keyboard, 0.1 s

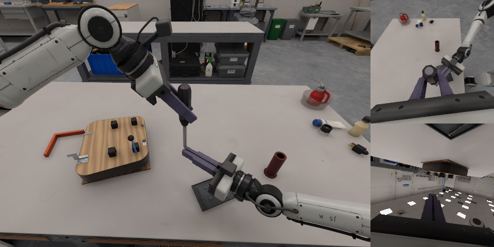R 6 419 341, -80 0 60, -60 0 -80, 3. L 10 265 348, 58 80 14, 23 0 -97, 31. Base. Camera 578, 0 66 76, 100 0 0

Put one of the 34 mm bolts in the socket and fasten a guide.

R> z3 L> f2 x10
